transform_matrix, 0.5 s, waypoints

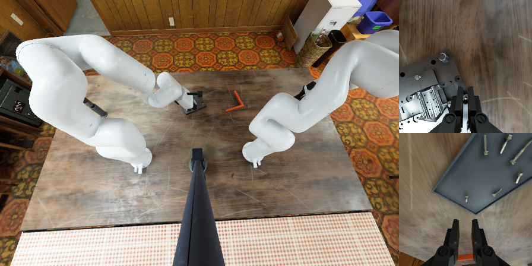R 381 -667 69, 5 35 -94, -99 15 0, 18. L 356 12 66, 0 -48 -88, -100 0 0, 6. Camera -104 -3 782, 36 -2 -93, -5 -100 0
right matrix: -0.141 -0.989 0.050 0.381 -0.926 0.149 0.347 -0.667 -0.351 0.003 -0.936 0.069; gripper: 0.018
left matrix: 0.000 -1.000 -0.001 0.356 -0.879 0.000 -0.478 0.012 0.478 0.001 -0.879 0.066; gripper: 0.006

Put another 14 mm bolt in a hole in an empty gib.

right matrix: -0.123 -0.991 0.047 0.379 -0.930 0.132 0.343 -0.670 -0.346 -0.002 -0.938 0.059
left gripper: 0.000
